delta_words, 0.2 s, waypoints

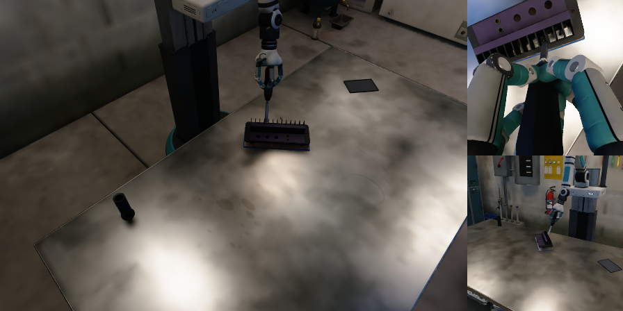R 128 775 1021, 0 93 -37, -19 37 91, 20, tips 0 -18 143, 9 -13 141, 15 1 139, 7 18 138, -22 15 139. Base. Camera 973, -1 76 65, 100 1 0

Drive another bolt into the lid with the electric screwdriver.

R left 2 up 2 near 2 tipaway 4 close 14t501525483i473516474m474489480r495472486l543470472 B500500500
